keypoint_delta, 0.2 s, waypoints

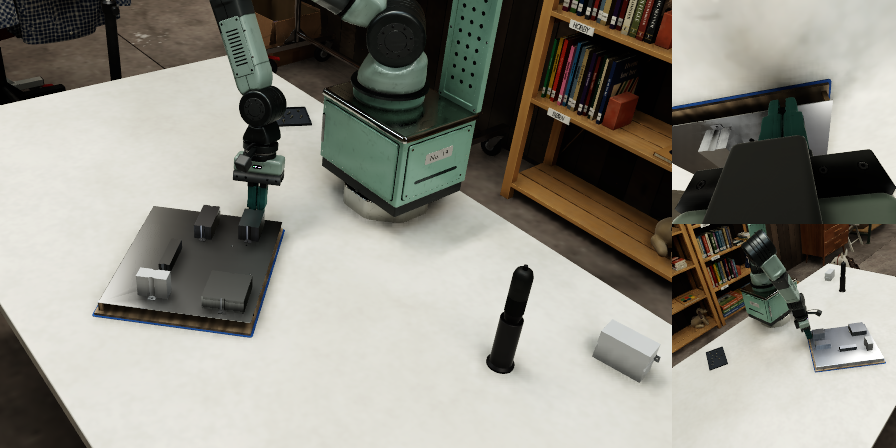R -100 889 1309, -3 97 -23, 99 0 -12, 6. Camera 1687, 4 57 82, 100 -7 0

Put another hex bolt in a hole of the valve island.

R500501500485500502515500498
